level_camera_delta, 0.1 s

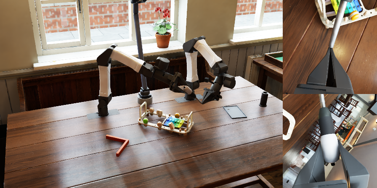R 249 733 1542, 86 28 -42, 49 -69 54, 34. L 354 841 1602, -48 76 -44, -60 9 80, 1. Camera 952, 0 44 90, 100 1 0

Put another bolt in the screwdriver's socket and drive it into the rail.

R501500500507508504490 L500500501493492495499
